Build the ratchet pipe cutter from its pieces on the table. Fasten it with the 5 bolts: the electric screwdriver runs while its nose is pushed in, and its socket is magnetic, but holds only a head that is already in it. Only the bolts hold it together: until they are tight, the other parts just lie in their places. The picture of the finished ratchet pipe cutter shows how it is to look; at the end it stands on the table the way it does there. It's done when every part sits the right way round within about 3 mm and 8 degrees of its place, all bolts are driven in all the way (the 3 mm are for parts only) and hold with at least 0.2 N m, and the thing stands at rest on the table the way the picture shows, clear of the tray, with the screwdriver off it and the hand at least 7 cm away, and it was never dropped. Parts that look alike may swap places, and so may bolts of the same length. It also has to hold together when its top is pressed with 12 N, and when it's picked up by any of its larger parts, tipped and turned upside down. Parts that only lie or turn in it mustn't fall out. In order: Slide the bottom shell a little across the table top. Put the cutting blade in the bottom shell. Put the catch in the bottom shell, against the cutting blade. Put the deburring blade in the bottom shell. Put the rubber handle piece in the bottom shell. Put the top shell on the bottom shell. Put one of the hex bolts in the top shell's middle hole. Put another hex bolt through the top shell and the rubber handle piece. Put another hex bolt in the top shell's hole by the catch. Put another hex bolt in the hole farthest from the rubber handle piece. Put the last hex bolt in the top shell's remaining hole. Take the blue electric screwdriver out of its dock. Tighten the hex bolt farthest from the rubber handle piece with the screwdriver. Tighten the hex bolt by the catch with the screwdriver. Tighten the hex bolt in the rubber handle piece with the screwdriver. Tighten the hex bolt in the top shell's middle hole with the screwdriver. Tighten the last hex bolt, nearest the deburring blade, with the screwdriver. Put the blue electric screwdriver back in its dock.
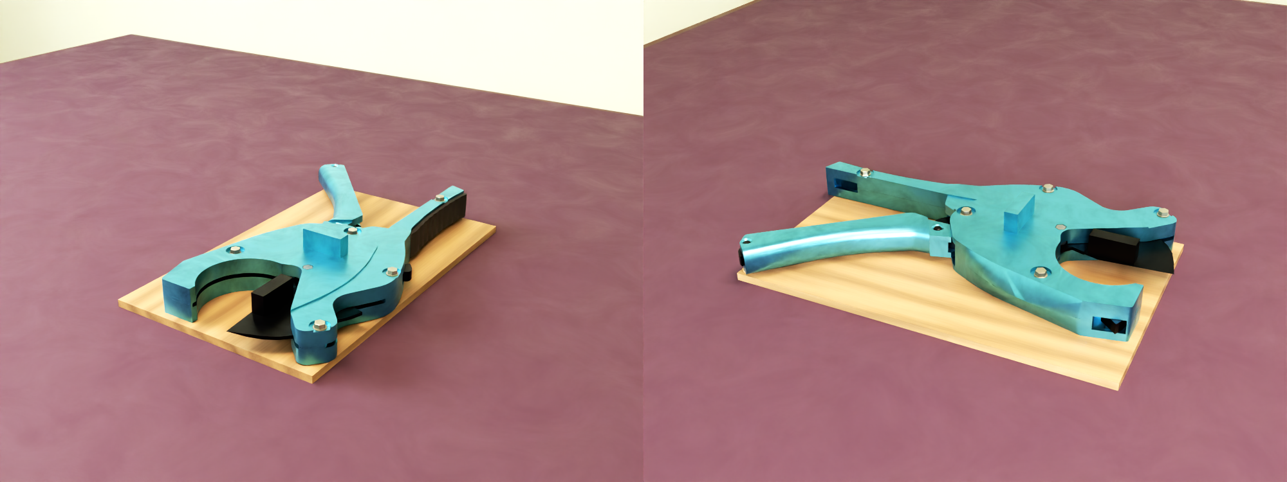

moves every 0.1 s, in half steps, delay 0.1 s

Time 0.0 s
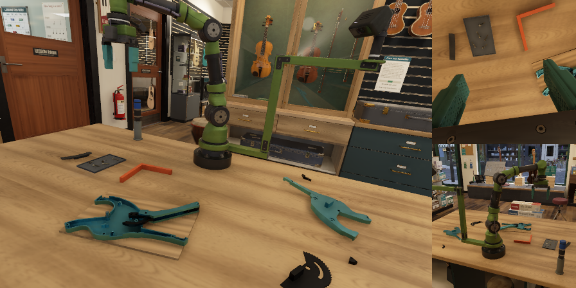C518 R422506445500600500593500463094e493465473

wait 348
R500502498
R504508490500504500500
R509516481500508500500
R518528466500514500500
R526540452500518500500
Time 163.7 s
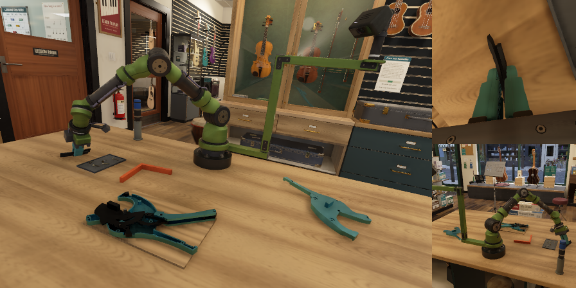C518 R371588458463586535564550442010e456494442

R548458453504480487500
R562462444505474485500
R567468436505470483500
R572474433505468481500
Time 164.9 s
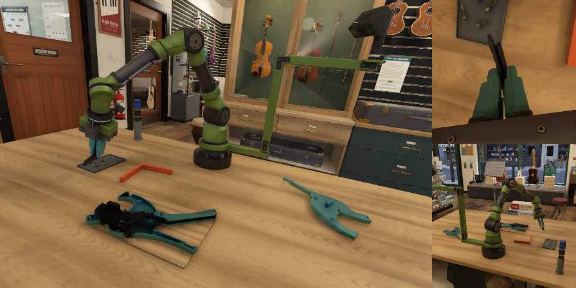C518 R411573420475594523597526498010e479477444

R572494431501466484500
R572494431500466486500
R570496431500466486500
R573498429498466486500
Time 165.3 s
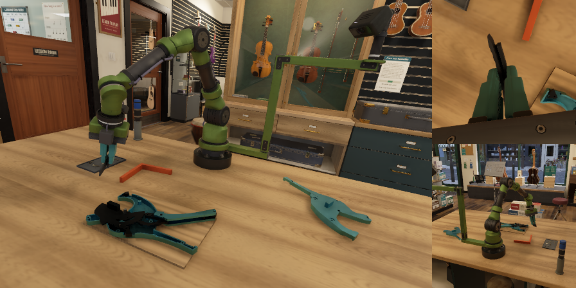C518 R427571405481596518596515523010e483476443

R574500431498466488500
R574502431498464488500
R572504431498464488500
R572504431496464487500
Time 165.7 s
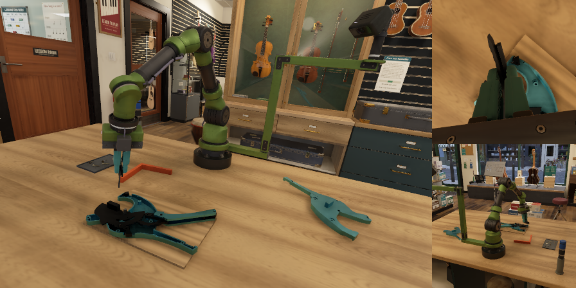C518 R444571388487598513587505550010e486477439

R574506431496466489500
R577508430496466489500
R575510429496464489500
R575512429495464491500
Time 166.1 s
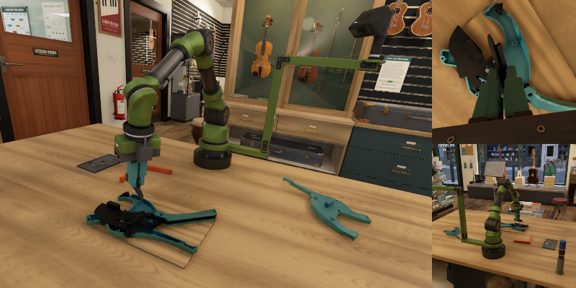C518 R458572375491599508573501568010e487480435

R573516429495464491500
R572520431493466491500
R567526436493468491500
R556530444495472493500
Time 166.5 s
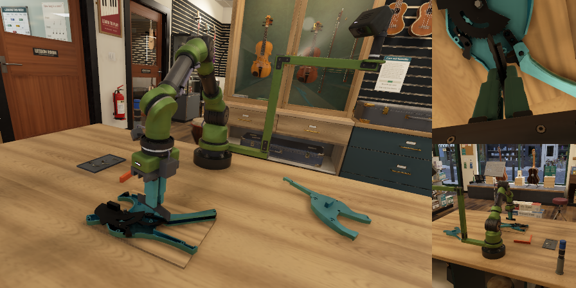C518 R474576360497600504553499585010e488485427

R543534459495478495500
R529534474496486497500
R514530486498492500500
R505520493
